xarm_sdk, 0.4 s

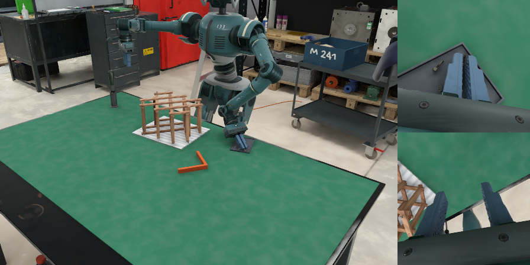R 441 -340 301, 1 0 -100, -35 -94 0, 46. L 383 415 19, 29 76 -59, 93 -36 0, 6. Base. Camera 1646 1192 821, -69 -58 -44, -64 76 1
right.set_servo_cartesian([441.4, -339.5, 300.9, -180.0, -0.5, -20.5])
right.set_gripper_position(354)
left.set_servo_cartesian([383.2, 415.4, 19.0, -179.9, -54.1, 68.9])
left.set_gripper_position(46)
base.move(0.0, 0.0, 0.0)

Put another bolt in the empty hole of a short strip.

right.set_servo_cartesian([441.4, -339.5, 301.1, -180.0, -0.5, -20.5])
left.set_servo_cartesian([394.4, 397.9, 69.2, -179.6, -46.6, 68.6])
left.set_gripper_position(2)
base.move(0.0, 0.2, 0.0)
